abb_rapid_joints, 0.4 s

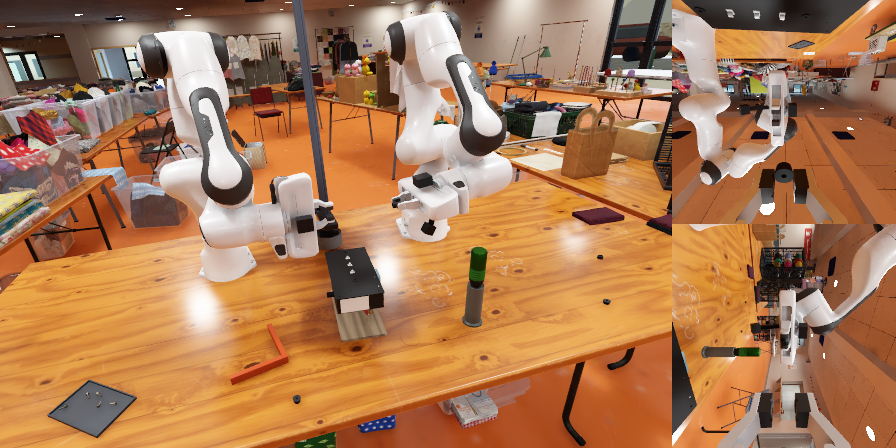R joints 3 -9 13 157 105 83 -58, 401 -67 301, 0 100 0, 0 0 100, 18. L joints -20 -13 31 155 97 84 -143, 419 105 302, 0 -99 -13, 100 0 0, 15. Camera 1190 -216 651, -88 19 -43, 24 97 -7
T_ROB_R: MoveAbsJ [3.2,-8.8,12.9,156.7,104.7,83.0,-58.5], vmax, fine, tool0;
T_ROB_R: g_MoveTo 17.8;
T_ROB_L: MoveAbsJ [-20.4,-13.0,30.5,155.0,97.0,83.9,-143.1], vmax, fine, tool0;
T_ROB_L: g_MoveTo 15.4;

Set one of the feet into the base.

T_ROB_R: MoveAbsJ [3.3,-9.0,12.9,156.8,104.7,83.0,-58.3], vmax, fine, tool0;
T_ROB_L: MoveAbsJ [-12.4,-9.5,36.6,153.9,112.6,81.1,-146.8], vmax, fine, tool0;
T_ROB_L: g_MoveTo 11.1;
